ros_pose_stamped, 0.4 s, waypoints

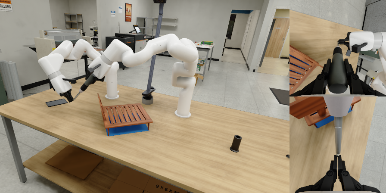R 564 -303 179, -13 48 -86, 97 26 -1, 2. L 526 -154 325, 18 -61 -77, 7 -77 63, 31. Camera 1315 540 646, -85 -37 -38, -42 91 5
right_pose: {position: {x: 0.5638, y: -0.3031, z: 0.1789}, orientation: {x: -0.589, y: -0.765, z: -0.156, w: 0.208}}
right_gripper: {position: 0.0019}
left_pose: {position: {x: 0.5257, y: -0.1536, z: 0.3249}, orientation: {x: 0.939, y: 0.063, z: 0.072, w: 0.330}}
left_gripper: {position: 0.0315}

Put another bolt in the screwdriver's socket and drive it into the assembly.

right_pose: {position: {x: 0.5642, y: -0.2994, z: 0.1838}, orientation: {x: -0.589, y: -0.765, z: -0.156, w: 0.208}}
right_gripper: {position: 0.0004}
left_pose: {position: {x: 0.5254, y: -0.1530, z: 0.3263}, orientation: {x: 0.938, y: 0.063, z: 0.073, w: 0.332}}
left_gripper: {position: 0.0000}
